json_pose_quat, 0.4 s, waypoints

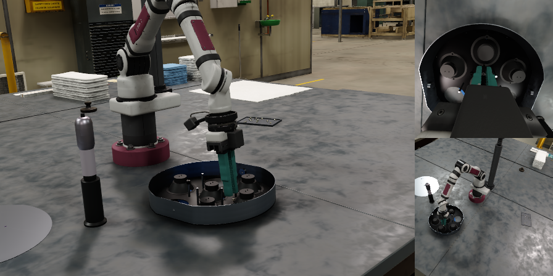R 448 -59 37, 11 2 -99, 21 -98 0, 10. Camera 1169 -741 435, -73 63 -27, 66 75 -5
{"arm": {"position": [0.448, -0.059, 0.037], "rotation": [0.004, -0.993, -0.105, -0.058], "gripper": 0.010}}

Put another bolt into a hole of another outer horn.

{"arm": {"position": [0.431, -0.031, 0.102], "rotation": [0.047, -0.994, -0.085, -0.048]}}
